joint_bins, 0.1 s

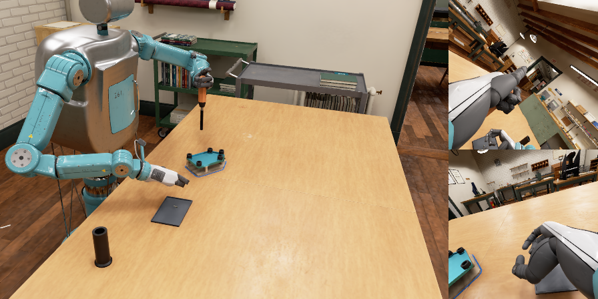R joints -4 45 -11 118 49 -31 60, 453 -210 77, 21 79 -57, 95 -29 -6, 7, tips 18 31 106, 18 63 108, 6 43 74. L joints 73 42 -76 118 45 0 119, 435 -51 374, -34 -93 10, -94 34 -3, 0, tips 64 -95 80, 22 -37 61, 5 -35 58. Torso joints 281. Base. Camera 862 -1297 783, -21 87 -45, 97 25 4

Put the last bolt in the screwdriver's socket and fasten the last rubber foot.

128 121 131 135 109 109 137 20 128 128 128 128 128 128 128 128 128 123 114 142 131 122 106 130 0 128 128 128 128 128 128 128 128 128 128 128 128 128
